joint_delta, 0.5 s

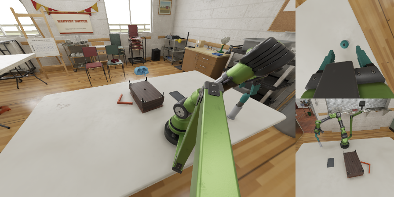R joints 28 -30 -85 106 -70 75 33, -312 -288 246, -34 -18 -92, -45 89 -1, 70. Camera 16 421 561, 33 -73 -60, -91 -41 0

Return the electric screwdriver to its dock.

R505508510481509521478500
